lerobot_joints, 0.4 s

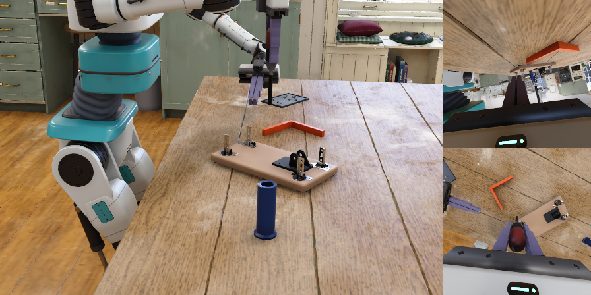R joints 99 16 -83 85 -83 100 56, 468 -37 260, 1 0 -100, 25 -97 1, 33. L joints 54 60 -84 85 -28 60 -113, 412 149 79, -9 -93 -36, 99 -11 6, 2. Torso joints 350. Base. Camera 485 -1640 619, -9 93 -36, 100 10 1
{"right_j1.pos": 98.9, "right_j2.pos": 16.0, "right_j3.pos": -82.9, "right_j4.pos": 85.5, "right_j5.pos": -82.6, "right_j6.pos": 100.1, "right_j7.pos": 55.8, "right_grip.pos": 26, "left_j1.pos": 53.7, "left_j2.pos": 59.6, "left_j3.pos": -83.8, "left_j4.pos": 85.3, "left_j5.pos": -27.8, "left_j6.pos": 60.4, "left_j7.pos": -112.6, "left_grip.pos": 1, "t1.pos": 349.5, "forward.pos": 0.0, "left.pos": 0.0, "turn_left.pos": 0.0}

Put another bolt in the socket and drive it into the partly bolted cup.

{"right_j1.pos": 100.7, "right_j2.pos": 5.9, "right_j3.pos": -82.4, "right_j4.pos": 88.0, "right_j5.pos": -79.7, "right_j6.pos": 98.9, "right_j7.pos": 84.3, "right_grip.pos": 0, "left_j1.pos": 46.1, "left_j2.pos": 53.3, "left_j3.pos": -82.0, "left_j4.pos": 85.7, "left_j5.pos": -16.6, "left_j6.pos": 57.7, "left_j7.pos": -119.1, "left_grip.pos": 0, "t1.pos": 349.4, "forward.pos": -0.2, "left.pos": 0.0, "turn_left.pos": 0.0}
